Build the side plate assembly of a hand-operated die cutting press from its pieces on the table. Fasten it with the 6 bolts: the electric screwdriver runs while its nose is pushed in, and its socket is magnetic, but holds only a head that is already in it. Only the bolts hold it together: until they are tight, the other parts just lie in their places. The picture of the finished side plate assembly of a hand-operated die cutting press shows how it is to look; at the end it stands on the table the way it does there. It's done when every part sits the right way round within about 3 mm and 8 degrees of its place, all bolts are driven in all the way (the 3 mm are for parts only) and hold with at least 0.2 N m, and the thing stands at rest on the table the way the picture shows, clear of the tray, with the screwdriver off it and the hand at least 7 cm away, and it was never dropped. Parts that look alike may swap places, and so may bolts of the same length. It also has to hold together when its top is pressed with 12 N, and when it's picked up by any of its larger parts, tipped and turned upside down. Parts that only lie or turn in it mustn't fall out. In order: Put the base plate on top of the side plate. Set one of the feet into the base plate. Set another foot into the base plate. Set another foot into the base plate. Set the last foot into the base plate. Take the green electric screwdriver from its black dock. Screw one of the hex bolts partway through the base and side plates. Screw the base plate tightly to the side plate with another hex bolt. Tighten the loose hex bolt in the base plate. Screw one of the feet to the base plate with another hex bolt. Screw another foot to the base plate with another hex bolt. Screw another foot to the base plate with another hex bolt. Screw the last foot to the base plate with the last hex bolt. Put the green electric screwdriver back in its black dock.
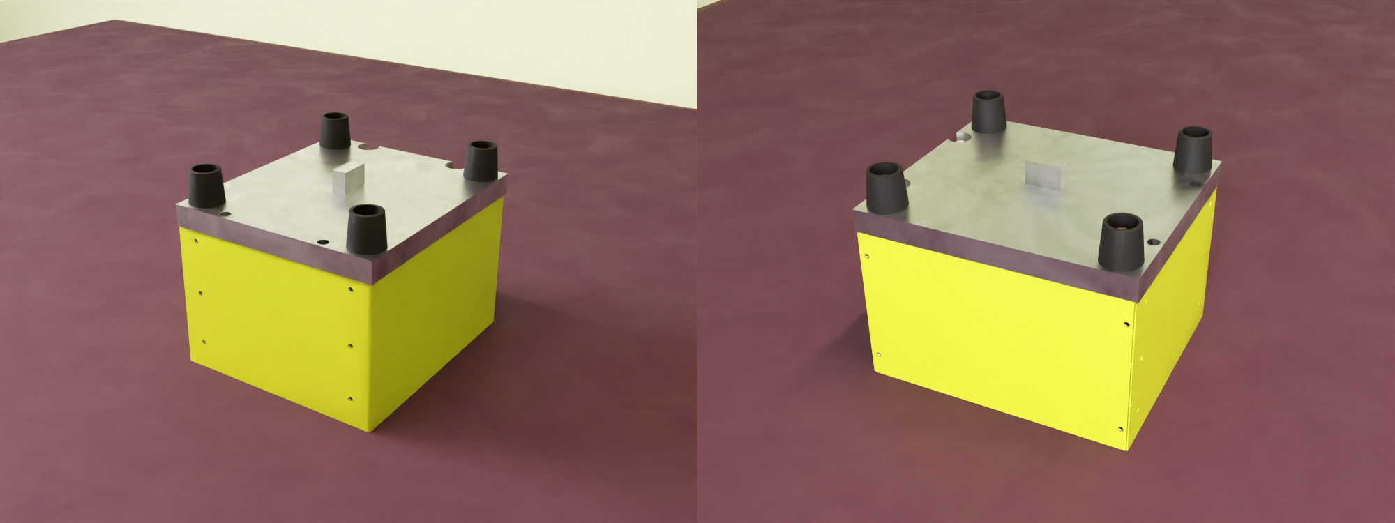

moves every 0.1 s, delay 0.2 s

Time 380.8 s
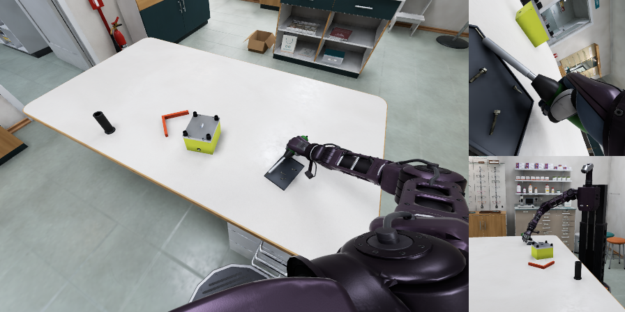C553 R557656374493586550427461556000t512536600i518538603m505528599r490538602l476540591e591584291 E482554

R497500499502500501500
R498500498497503497500
R499501497492506494500
R499502496489507492500
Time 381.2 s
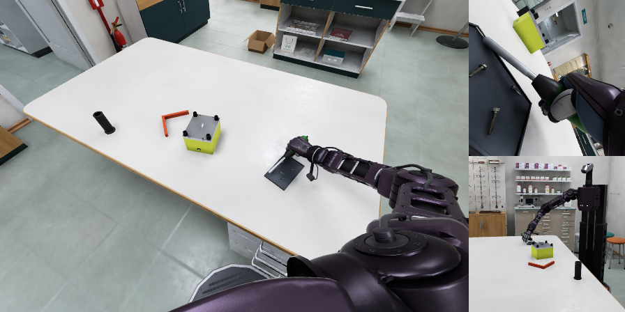C553 R556656374489584553427457553000t512536600i518538603m505528599r490538602l476540591e590585291 E482554

R500501496488508491500
R500501496488508490500
R500501495488508490500
R500501495487508490500
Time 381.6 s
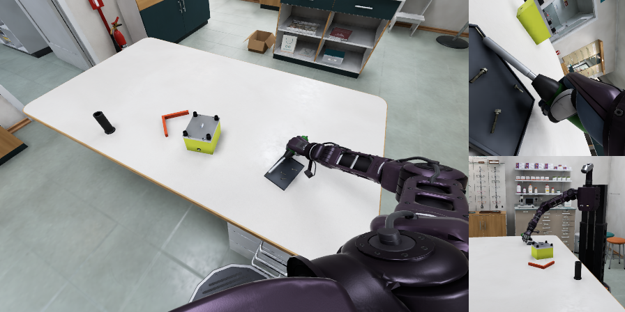C553 R558657373504592539428475565000t512536600i518538603m505528599r490538602l476540591e591580293 E482554

R500500495487508490500
R500500495488508490500l501497499
R499500495488507490500
R500500495487507490500
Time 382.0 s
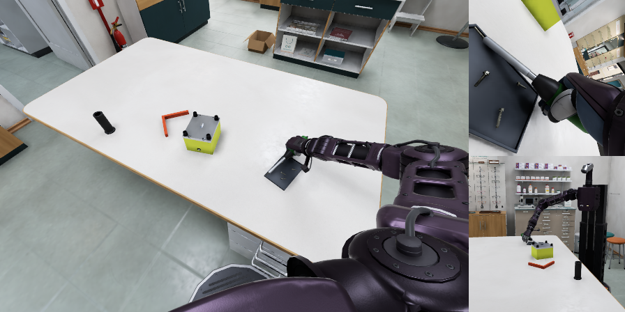C553 R560658371518596522433496574000t512536600i518538603m505528599r490538602l476540591e590573299 E482554

R500499495487507490500
R500499495488508490500t506525487
R500499495488507490500e487496513
R499499495489506491500
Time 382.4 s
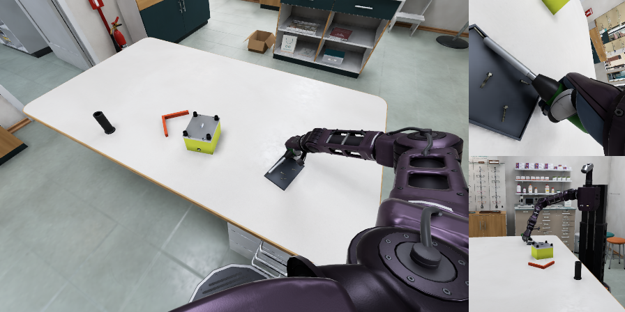C553 R561658369531595503441517579000t512536600i518538603m505528599r490538602l476540591e587570304 E482554

R498498496492505493500l500498499
R498499496495503495500
hold
R497499498499501498500i496471478
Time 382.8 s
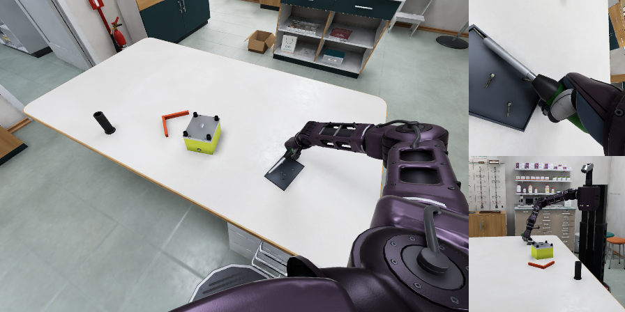C553 R562658367539592489448531580000t512536600i518538603m505528599r490538602l476540590e583570307 E482554

hold
Rl499498500
hold
hold
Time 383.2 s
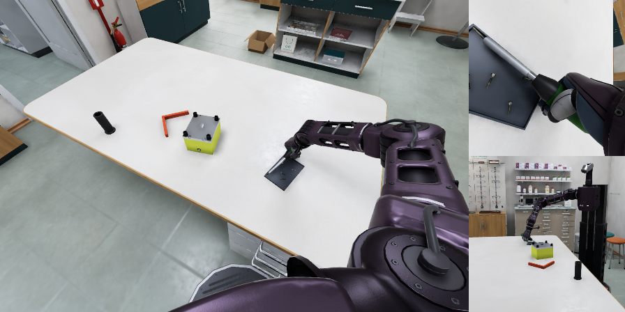C553 R562658367540591488450533580000t513536600i518538604m505528599r490538602l476540591e582570308 E482554

hold
hold
hold
hold
Rl500497499
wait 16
R497499498
R497498498
R497497497
R497496497l500497499
R497496497
R498496498
R499496498
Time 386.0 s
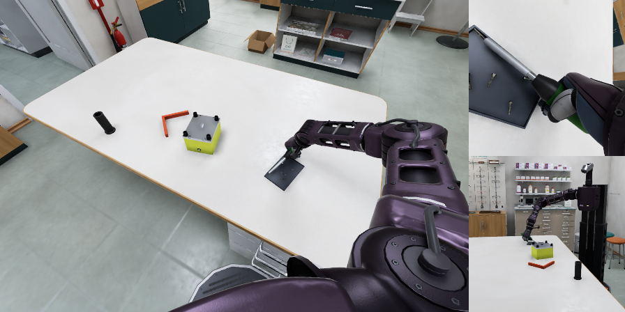C553 R562657367540591488450533580000t513536600i518538604m505528599r490538602l476540590e583569307 E482554

R500495498
R503495499
R506495500
R511494501
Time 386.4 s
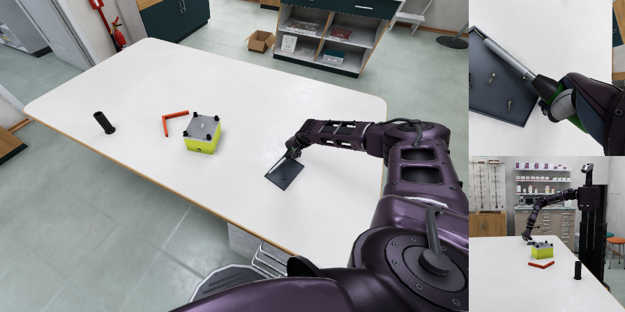C553 R563656367540591488450533580000t513536600i518538604m505528599r490538602l477539590e584569307 E482554

R514493501
R513493500
R508494499l499498500
R504496499
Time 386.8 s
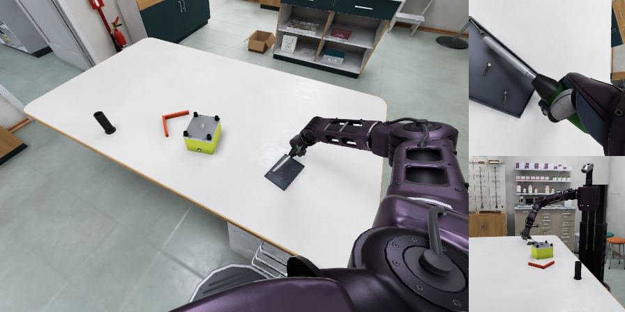C553 R568655368540591488450533580000t513536600i518538604m505528599r490538602l477539590e586568306 E482554

hold
Rl499497499
hold
hold
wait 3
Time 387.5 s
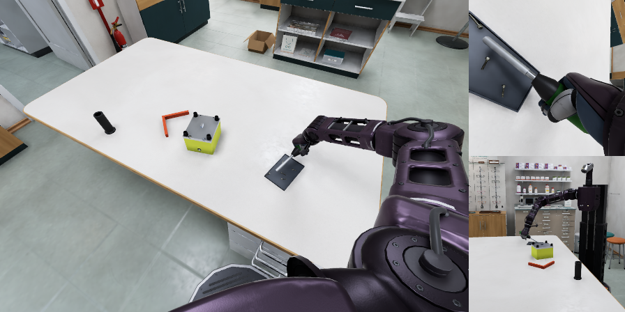C553 R569654368540591488450533580000t513536600i518538604m505528599r490538602l476540591e586567306 E482554

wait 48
Ri496471478
hold
hold
hold
hold
hold
hold
R498499498500501500500
R497499498500502500500
R496500497500503500500
R496500496500503500500
R496501495500504500500
R496501495500504501500
